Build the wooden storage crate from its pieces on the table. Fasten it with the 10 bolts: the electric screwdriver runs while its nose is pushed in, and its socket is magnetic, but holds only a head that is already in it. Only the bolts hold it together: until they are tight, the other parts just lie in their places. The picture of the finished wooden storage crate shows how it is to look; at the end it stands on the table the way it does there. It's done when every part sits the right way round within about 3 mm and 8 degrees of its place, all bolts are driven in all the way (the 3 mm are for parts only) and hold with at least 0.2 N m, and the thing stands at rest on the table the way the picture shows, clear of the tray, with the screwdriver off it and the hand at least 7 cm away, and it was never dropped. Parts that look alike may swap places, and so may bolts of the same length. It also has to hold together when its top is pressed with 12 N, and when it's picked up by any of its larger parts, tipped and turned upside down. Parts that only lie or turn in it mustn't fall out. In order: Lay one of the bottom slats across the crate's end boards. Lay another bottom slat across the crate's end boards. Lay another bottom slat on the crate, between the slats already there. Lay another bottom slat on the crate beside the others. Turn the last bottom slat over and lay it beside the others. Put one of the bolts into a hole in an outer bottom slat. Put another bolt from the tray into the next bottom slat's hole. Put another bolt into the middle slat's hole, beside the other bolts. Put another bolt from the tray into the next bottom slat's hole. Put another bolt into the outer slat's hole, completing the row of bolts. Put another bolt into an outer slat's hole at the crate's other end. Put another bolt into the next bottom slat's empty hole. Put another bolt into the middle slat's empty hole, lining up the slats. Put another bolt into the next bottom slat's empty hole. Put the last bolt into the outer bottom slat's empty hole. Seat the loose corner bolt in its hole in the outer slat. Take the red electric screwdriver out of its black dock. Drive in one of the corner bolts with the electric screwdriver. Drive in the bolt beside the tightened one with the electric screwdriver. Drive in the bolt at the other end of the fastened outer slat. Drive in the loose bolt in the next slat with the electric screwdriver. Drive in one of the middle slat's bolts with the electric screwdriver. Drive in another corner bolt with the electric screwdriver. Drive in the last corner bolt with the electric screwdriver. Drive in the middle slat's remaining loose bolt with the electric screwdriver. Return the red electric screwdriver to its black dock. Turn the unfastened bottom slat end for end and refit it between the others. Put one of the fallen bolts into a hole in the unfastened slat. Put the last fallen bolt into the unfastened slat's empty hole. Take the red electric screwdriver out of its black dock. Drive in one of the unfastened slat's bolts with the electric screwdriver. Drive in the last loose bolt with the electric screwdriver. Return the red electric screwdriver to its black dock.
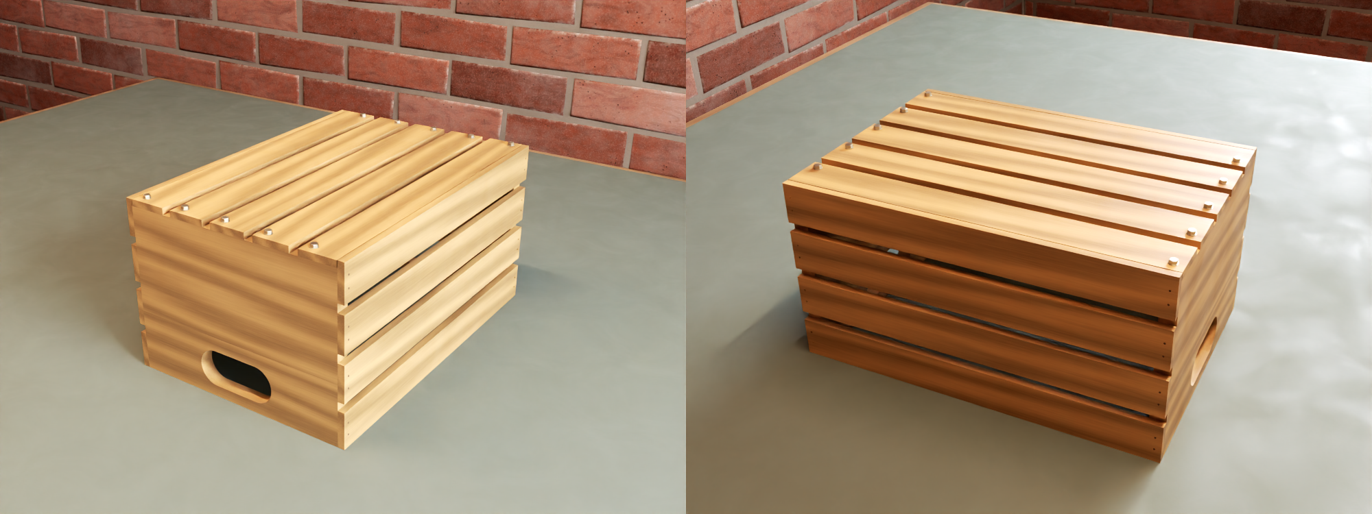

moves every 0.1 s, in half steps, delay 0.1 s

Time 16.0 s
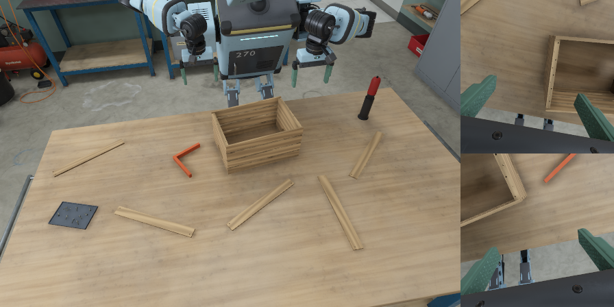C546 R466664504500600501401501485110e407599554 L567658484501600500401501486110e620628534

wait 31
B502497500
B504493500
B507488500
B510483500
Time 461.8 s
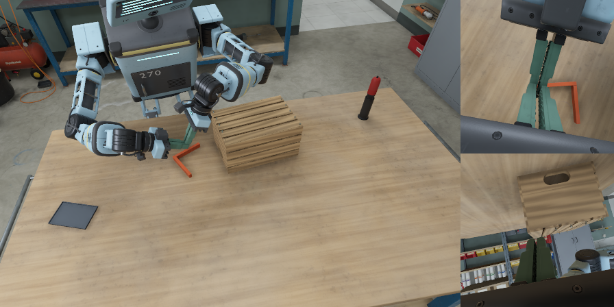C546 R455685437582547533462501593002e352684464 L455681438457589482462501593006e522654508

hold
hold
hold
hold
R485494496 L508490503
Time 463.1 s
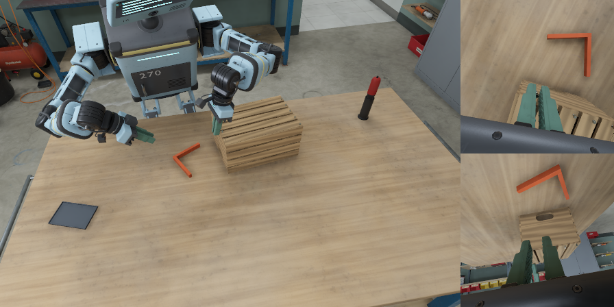C546 R425679440564572525463501593016e331673463 L480681448478597490462501593006e532649516

R392486523486498538500 L525524509503500492500e509498509
R390486521486500538500 L512526503
R390484521486500538500e442448519 L504522502
R390482521484498538500e436430524 L500516502
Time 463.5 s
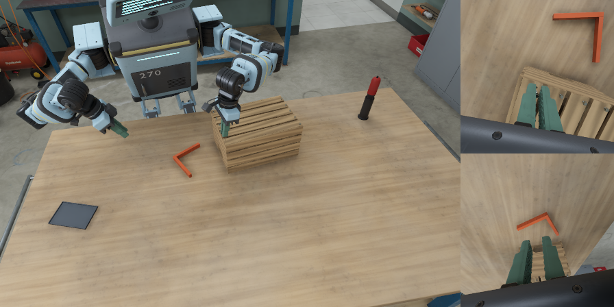C546 R398675445538591515463501593016e318664466 L487687451486599493463501593006e535649518

R390482521486498538500e433422532
R393482518488500536500e440426537 L500500500
R403482515488500534500e450434538
R425486515491500527500e464454532
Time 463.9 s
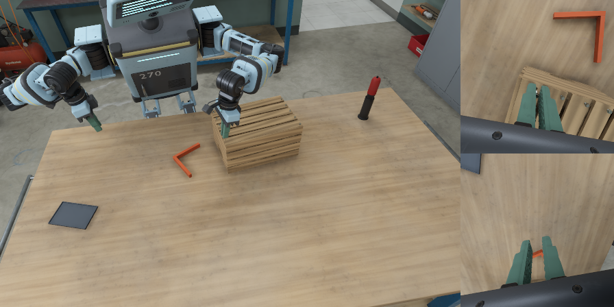C546 R377671449515599505462501592016e304648473 L487688451486599493463502593006e535650519

R449488510494500519500e476468523
R472498505497500510500
hold
R500498498
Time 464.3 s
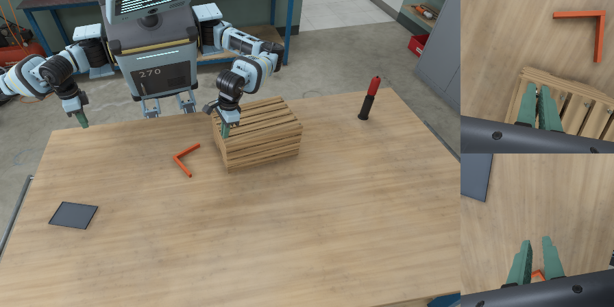C546 R365669451500600500462500592016e298641478 L487688451486599493463501593006e535649519

hold
hold
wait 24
L500502500
L500508500
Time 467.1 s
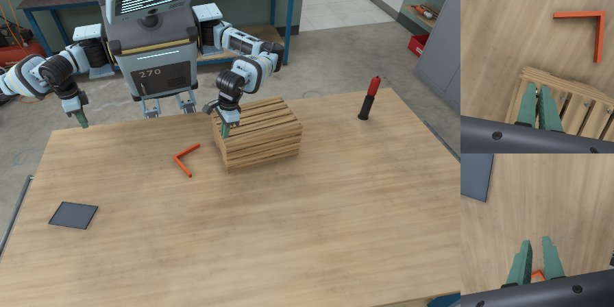C546 R365669451500600500462500592016e298641478 L487688451486599493463501593006e535649519

L500510500
L500508500
L500506500
L500506500
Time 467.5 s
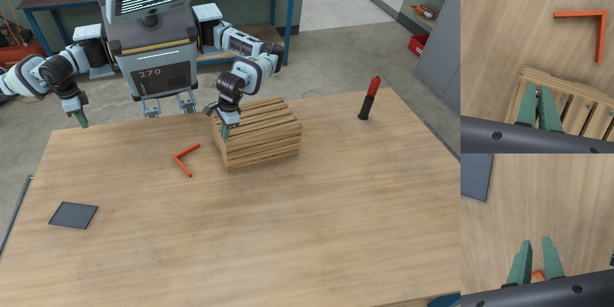C546 R365669451500600500462500592016e298641478 L487690451486599493463501593006e535650519

hold
L500502500
L500504500
hold
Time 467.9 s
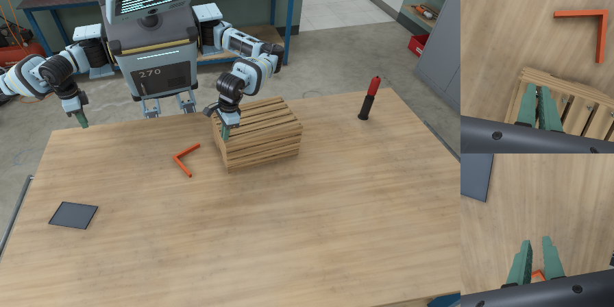C546 R365669451500600500462500592016e298641478 L487691451486599493463501593006e535650519

L500502500
hold
hold
hold
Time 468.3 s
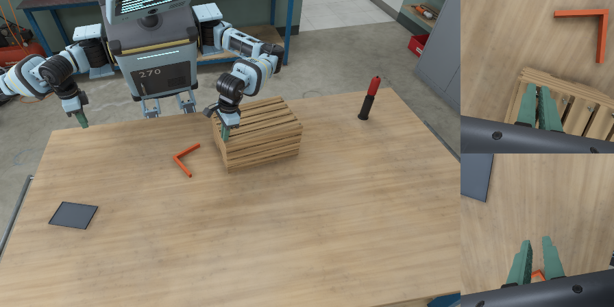C546 R365669451500600500462500592016e298641478 L487691451486599493463501593006e535651519

hold
hold
hold
hold
hold
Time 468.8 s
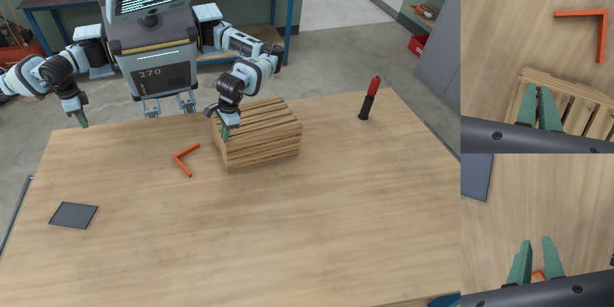C546 R365669451500600500462500592016e298641478 L487691451486599493463501593006e535651519

hold
hold
hold
hold
hold
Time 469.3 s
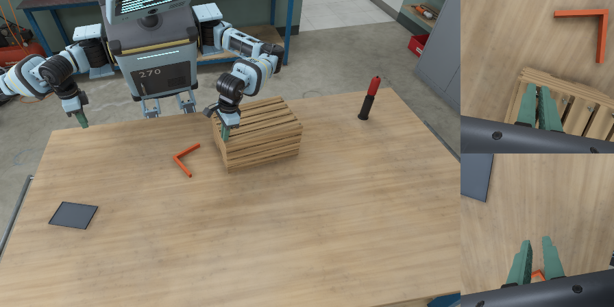C546 R365669451500600500462500592016e298641478 L487691451486599493463501593006e535651519

hold
hold
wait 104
L500502500
L500504500
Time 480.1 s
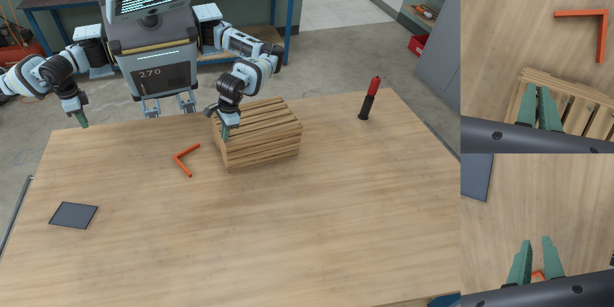C546 R365669451500600500462500592016e298641478 L487691451486599493463501593006e535651519

L500506500
L500504500502500500515
L500502502502500500510
hold
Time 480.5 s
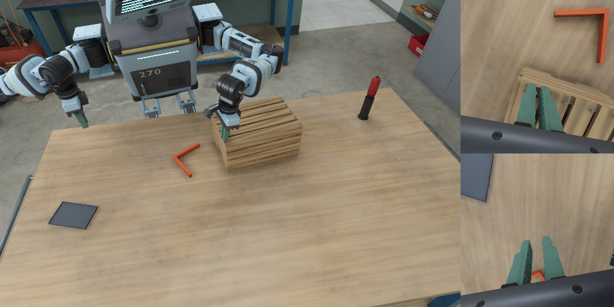C546 R365669451500600500462500592016e298641478 L487692451486599493463501593013e535651519

L500500500
L500498500500500500536
L502486502
L509468507500500498500
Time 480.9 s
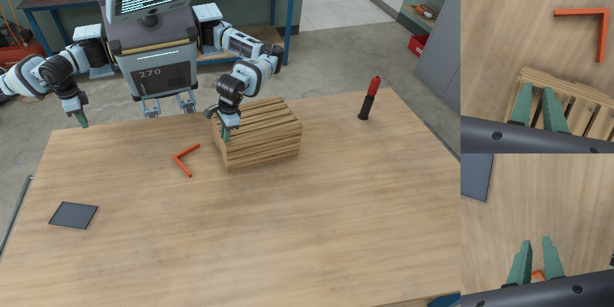C546 R365669451500600500462500592016e298641478 L487692451486599494463501593020e535651519

L527460527500500496500
L548462551503500494500
L560464563503500492500
L564462565503500492500e541476556
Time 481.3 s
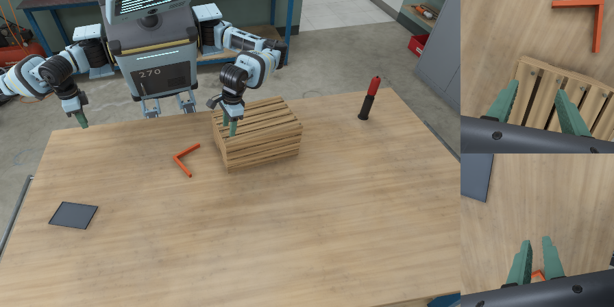C546 R365669451500600500462500592016e298641478 L493684457489599494463501593052e539648524

L564462565505500491500
L564462565505500491500
L562464563505500491500e531476559
L558464562505500491500e527466559
